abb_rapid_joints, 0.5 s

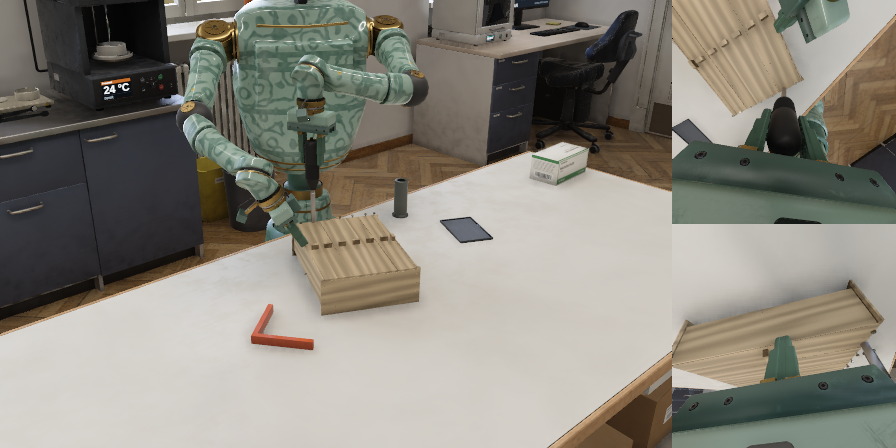R joints 66 17 -71 52 114 -80 -49, 568 -75 101, -4 51 -86, -100 -9 -1, 0. L joints 79 5 -73 88 121 -132 92, 440 -29 262, 0 0 -100, -58 -81 0, 35. Torso joints 367. Base. Camera 2092 -255 834, -90 16 -41, 17 99 0
T_ROB_R: MoveAbsJ [65.9,17.4,-70.9,52.1,113.7,-79.9,-48.6], vmax, fine, tool0;
T_ROB_R: g_MoveTo 0.0;
T_ROB_L: MoveAbsJ [78.8,4.9,-72.6,88.3,120.7,-132.4,91.7], vmax, fine, tool0;
T_ROB_L: g_MoveTo 35.3;
Set_torso [367.4];
Set_base [0.0,0.0,0.0];

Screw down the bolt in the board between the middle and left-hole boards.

T_ROB_R: MoveAbsJ [65.7,17.0,-71.0,51.4,113.5,-79.9,-48.9], vmax, fine, tool0;
T_ROB_R: g_MoveTo 0.5;
T_ROB_L: MoveAbsJ [78.3,4.9,-72.5,88.0,120.2,-132.2,91.2], vmax, fine, tool0;
T_ROB_L: g_MoveTo 0.3;
